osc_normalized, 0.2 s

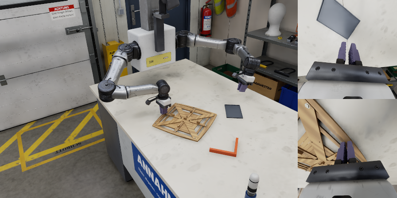R 417 -178 37, 0 0 -100, -100 -2 0, 5. L 604 285 131, -7 -25 -97, -96 28 0, 12. Base. Camera 1524 -851 896, -77 40 -51, 49 87 -6

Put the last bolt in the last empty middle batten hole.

[0.000, -0.001, -0.011, 0.000, 0.000, 0.000, 1.00, 0.000, 0.000, 0.000, 0.000, 0.000, 0.000, 0.75, 0.000, 0.000, 0.000]
